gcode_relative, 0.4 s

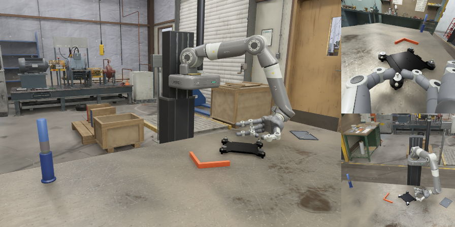R 590 17 52, 18 -94 -30, -98 -21 7, 12, tips 0 -19 158, 30 123 159, 0 17 160, -30 123 159. Base. Camera 1328 -952 426, -83 52 -22, 53 85 0

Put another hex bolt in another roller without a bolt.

G91 G1 X-1.1 Y17.8 Z27.1 A3.2 B0.6 C-12.3 S12.0
